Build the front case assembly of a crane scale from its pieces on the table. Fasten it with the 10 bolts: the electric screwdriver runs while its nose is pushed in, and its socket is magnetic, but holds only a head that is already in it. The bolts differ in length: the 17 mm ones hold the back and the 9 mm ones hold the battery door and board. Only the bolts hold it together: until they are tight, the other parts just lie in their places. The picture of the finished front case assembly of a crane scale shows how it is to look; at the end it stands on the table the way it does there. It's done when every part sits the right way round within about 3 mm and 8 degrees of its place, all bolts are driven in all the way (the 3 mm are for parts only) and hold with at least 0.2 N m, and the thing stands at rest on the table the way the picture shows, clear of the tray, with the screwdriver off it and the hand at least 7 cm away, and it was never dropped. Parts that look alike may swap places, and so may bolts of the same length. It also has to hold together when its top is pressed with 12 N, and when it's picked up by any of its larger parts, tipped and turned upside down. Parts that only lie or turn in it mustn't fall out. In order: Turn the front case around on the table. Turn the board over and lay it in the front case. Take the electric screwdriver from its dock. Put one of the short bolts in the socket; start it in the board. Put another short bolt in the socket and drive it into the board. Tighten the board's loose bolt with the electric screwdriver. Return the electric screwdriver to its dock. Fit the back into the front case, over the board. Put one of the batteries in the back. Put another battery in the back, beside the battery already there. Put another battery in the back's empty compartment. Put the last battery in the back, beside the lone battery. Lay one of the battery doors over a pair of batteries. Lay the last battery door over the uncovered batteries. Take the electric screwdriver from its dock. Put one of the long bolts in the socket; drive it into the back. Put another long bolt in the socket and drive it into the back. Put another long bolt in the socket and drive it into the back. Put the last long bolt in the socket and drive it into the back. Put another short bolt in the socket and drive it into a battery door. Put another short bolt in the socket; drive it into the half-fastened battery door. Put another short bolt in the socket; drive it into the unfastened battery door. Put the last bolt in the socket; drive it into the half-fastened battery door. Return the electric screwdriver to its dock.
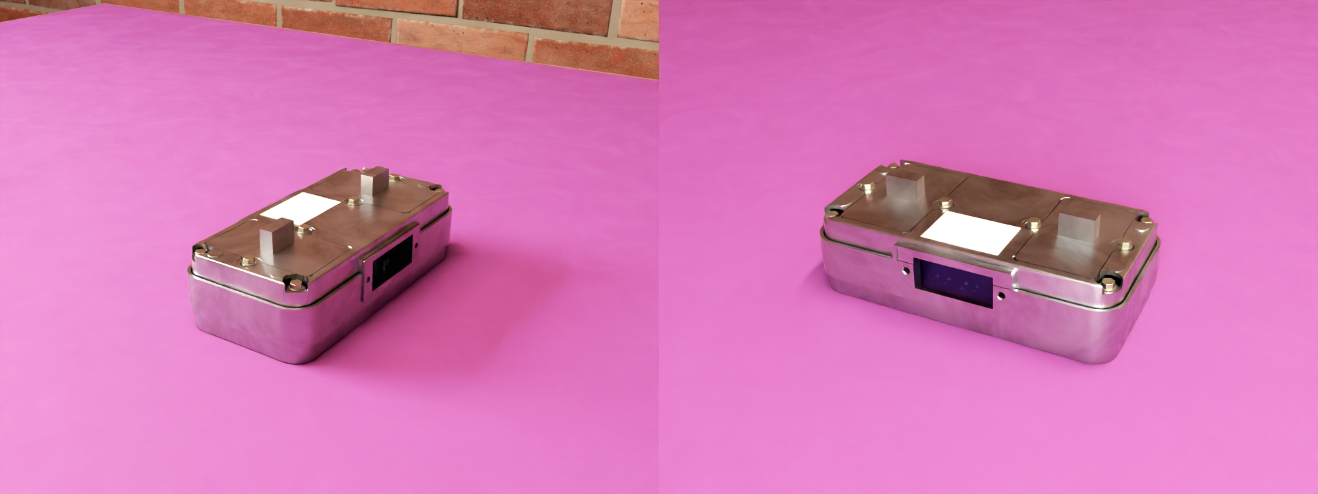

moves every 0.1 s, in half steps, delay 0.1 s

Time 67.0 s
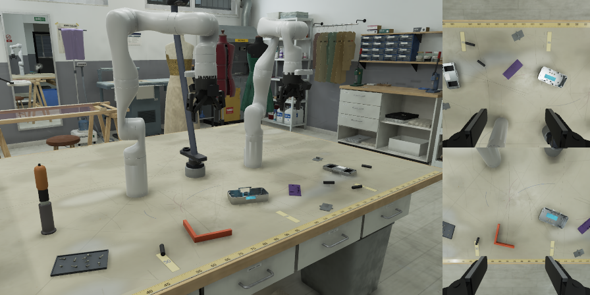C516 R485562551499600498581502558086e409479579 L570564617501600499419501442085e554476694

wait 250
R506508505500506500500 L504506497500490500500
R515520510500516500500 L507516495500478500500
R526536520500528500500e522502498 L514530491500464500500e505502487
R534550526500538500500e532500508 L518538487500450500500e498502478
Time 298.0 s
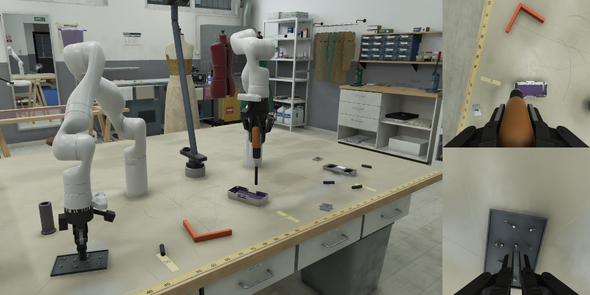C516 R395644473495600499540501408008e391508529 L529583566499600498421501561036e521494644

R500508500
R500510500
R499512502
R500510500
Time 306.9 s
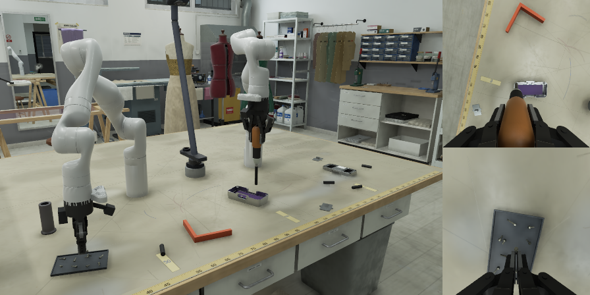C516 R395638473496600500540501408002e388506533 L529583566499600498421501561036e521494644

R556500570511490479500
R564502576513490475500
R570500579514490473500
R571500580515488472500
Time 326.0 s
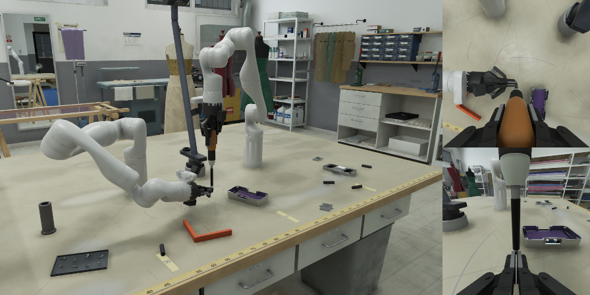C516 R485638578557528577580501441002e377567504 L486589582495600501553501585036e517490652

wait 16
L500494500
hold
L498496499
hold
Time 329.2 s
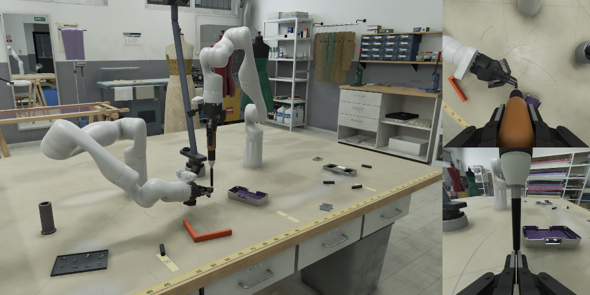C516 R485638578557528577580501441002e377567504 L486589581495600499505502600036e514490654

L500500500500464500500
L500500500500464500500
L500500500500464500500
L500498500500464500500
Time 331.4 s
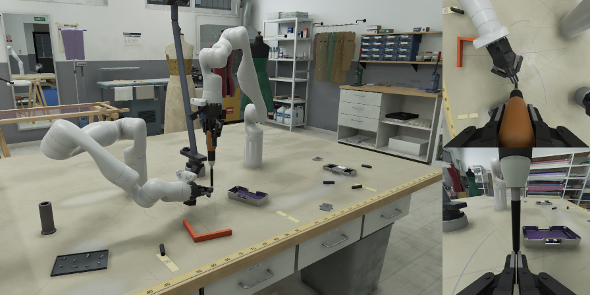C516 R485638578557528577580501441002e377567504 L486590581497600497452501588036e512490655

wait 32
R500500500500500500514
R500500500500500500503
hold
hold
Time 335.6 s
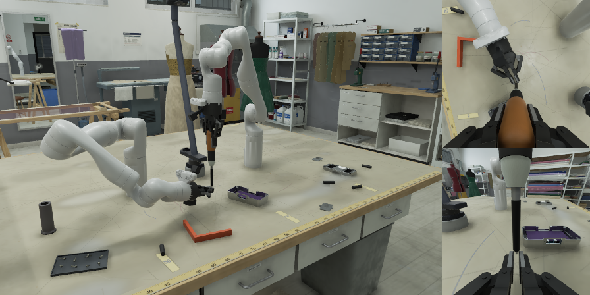C516 R485638578557528577580501441008e377567504 L486590581497600497452501588036e512490655

hold
hold
hold
hold
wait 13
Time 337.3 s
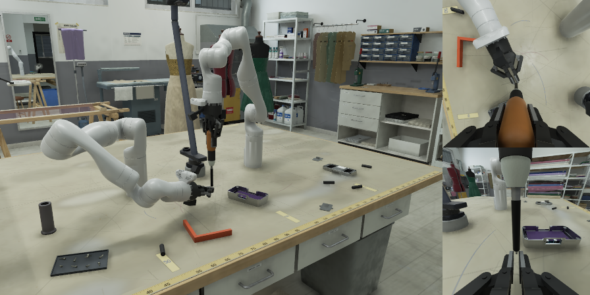C516 R485638578557528577580501441008e377567504 L486590581497600497452501588036e512490655

hold
hold
hold
hold
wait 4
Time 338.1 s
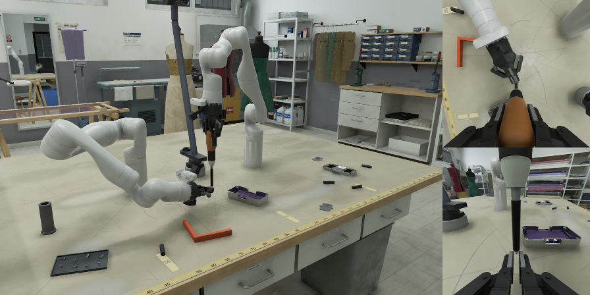C516 R485638578557528577580501441008e377567504 L486590581497600497452501588036e512490655

hold
hold
hold
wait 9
L506496505
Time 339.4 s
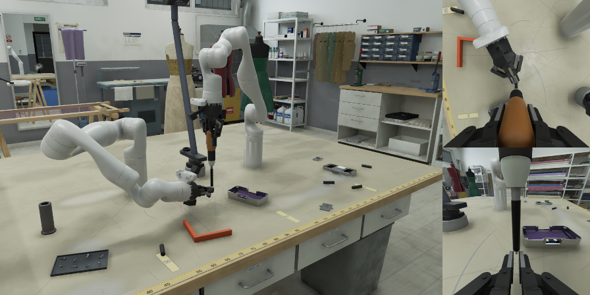C516 R485638578557528577580501441008e377567504 L486590581497600497452501588036e512490655

R501500498 L515494515
L535494520
L556494518
L578496511499500502500
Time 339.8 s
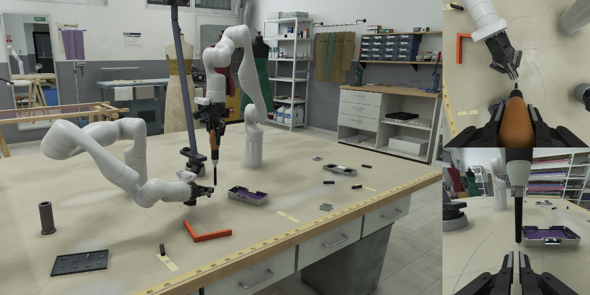C516 R485638578557528577580501441008e377567504 L494589584497600497452501588036e516487659

L591496502
R506500501497500501500 L599498500502502501500
R519498503494500503500 L600496498
R537494506489500508500 L600498498
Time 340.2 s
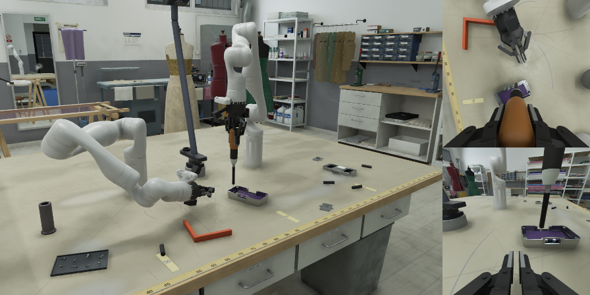C516 R487638578557530577580501441008e379566504 L514589584495600497453501588036e525484661

R554492508484500514500 L601498496
R571490512480500517500 L597498496
R582488511475500518500 L587496498499502497500
R589490515472500519500 L566504498
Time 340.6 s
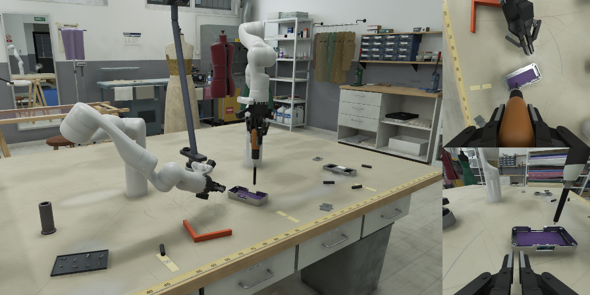C516 R501636580552547572581502441008e400549504 L535589584496600497453501588036e531484660

R593492516471500521500 L538518500
R587500523474500520500 L515532501
R578506527475502518500 L504534502
R560518529480502512500 L501530498
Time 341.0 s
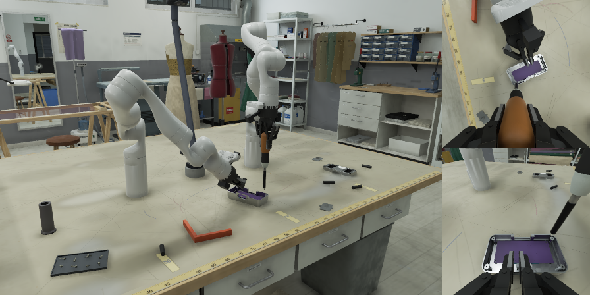C516 R519636585543567561580502441008e431527518 L540595584496600497454501589036e532485658

R540528523488500505500 L500528500
R519536515 L500520500
R509534514
R505524507 L500498500
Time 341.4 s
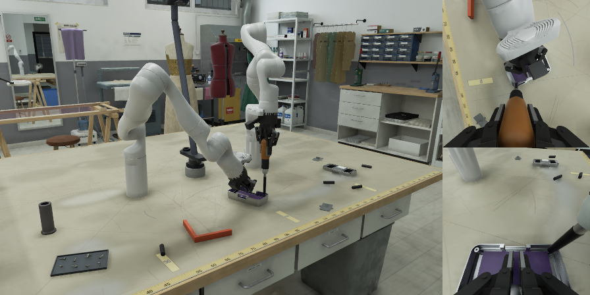C516 R526642589541571557581501441008e442529521 L540599583497600497454501589036e532485656

hold
hold
hold
hold
hold
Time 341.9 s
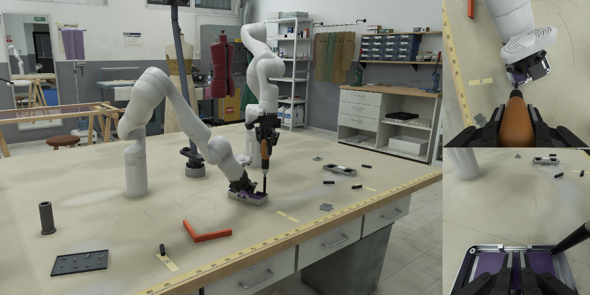C516 R526643589541571557580501441008e443530520 L540599584497600496454501589036e532485656

R499500502499500502500
hold
R500500500500500500500
hold
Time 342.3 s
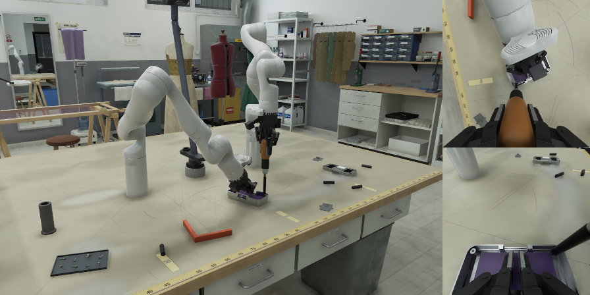C516 R526643589541572557580502441008e443529521 L540599584497600496454502589036e532485656

R500500500
hold
hold
hold
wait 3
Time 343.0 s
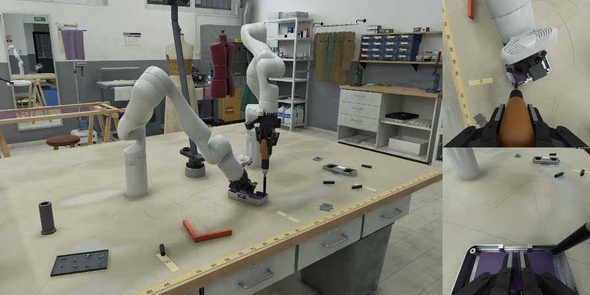C516 R526643589541571557580502440008e443529521 L540599584497600496454502589036e532485656

hold
hold
hold
hold
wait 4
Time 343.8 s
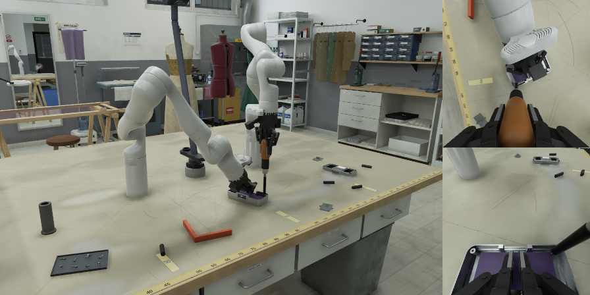C516 R526643589541571557580502441008e443529521 L540599584497600496454502589036e532485656

hold
hold
hold
hold
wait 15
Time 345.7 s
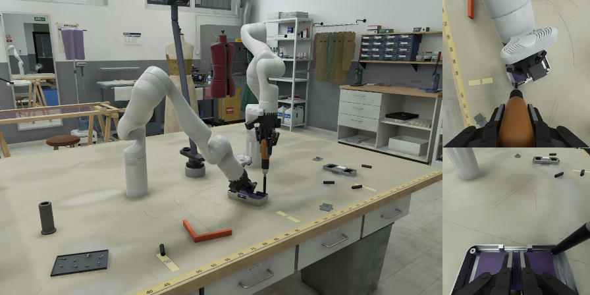C516 R526643589541571557580502440008e443529521 L540599584497600496454502589036e532485656

hold
hold
hold
hold
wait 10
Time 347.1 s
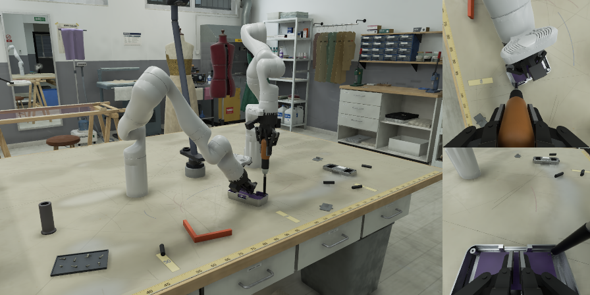C516 R526643589541571557580502440008e443529521 L540599584497600496454502589036e532485656

hold
L498498499502500501500
L498502499
L501508498
L500510500
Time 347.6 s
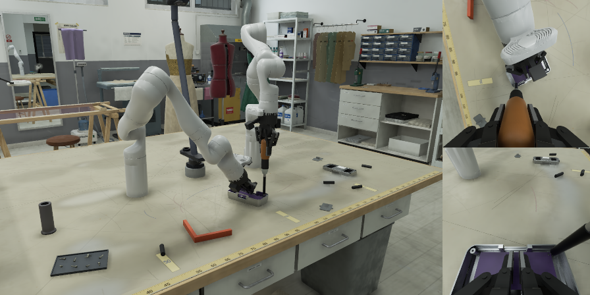C516 R526643589541571557580502440008e443529521 L540600583496600497454501589036e532486655

L500504500
hold
hold
hold
hold
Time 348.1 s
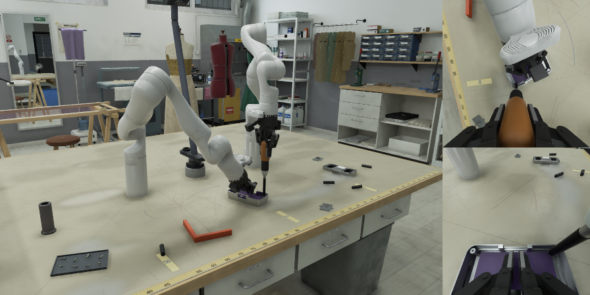C516 R526643589541571557580502440008e443529521 L540601583496600497454501589036e532486655

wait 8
L499498502498500499500
L498498504
L499500502
L499502502
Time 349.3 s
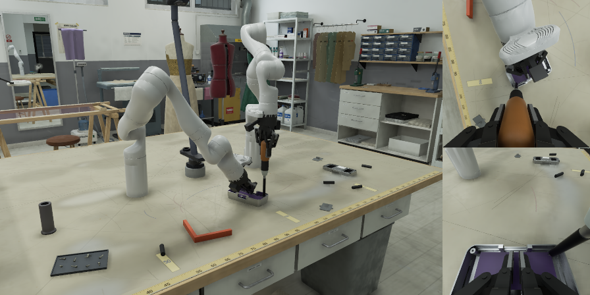C516 R526643589541571557580502440008e443529521 L540601584497600496454502589036e532486656

L499504502
hold
L500500500
hold
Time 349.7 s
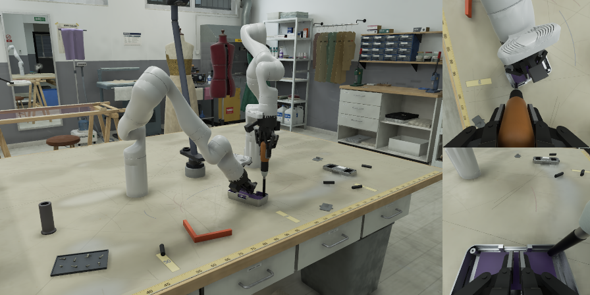C516 R526643589541571557580502440008e443529521 L540602584497600497454501589036e532486656

L503498499
L504498500501500503500
L504500500
L502504501
hold
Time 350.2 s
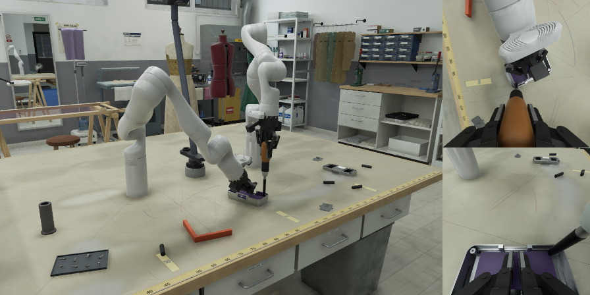C516 R526643589541571557580502440008e443529521 L540602584495600497454501589036e533486655

hold
hold
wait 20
R500502500
R500504500
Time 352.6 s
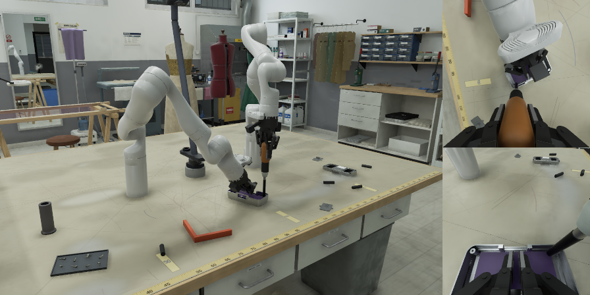C516 R526643589541572557580501440008e443530521 L540603584495600497454501589036e533486655

R500506500 L500500500
R500508500
R500508500
R500508500
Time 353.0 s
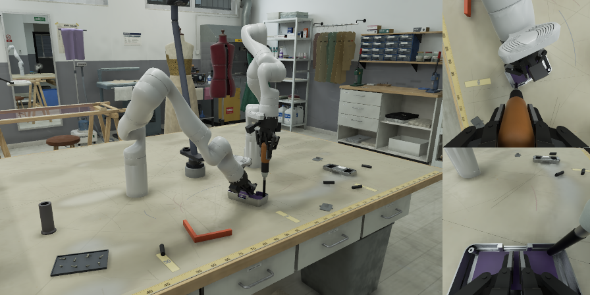C516 R526645589541571557580502441008e444531520 L540603584495600497454501589036e533486655

R500510500 L500502500
R500514500 L500506500
R500516500 L500512500
L500518500
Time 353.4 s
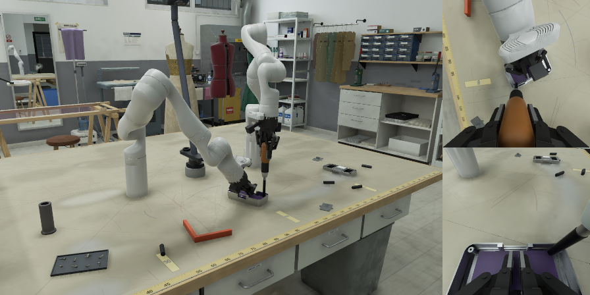C516 R526645589541571557581501441008e443531520 L540603584495600497454500589036e533486655

L500518500
hold
hold
hold
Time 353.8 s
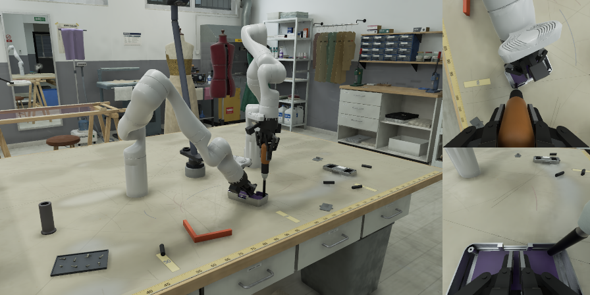C516 R526645589541571557581501441008e443532519 L540604584495600498454500589036e532487654

hold
hold
hold
L499514502
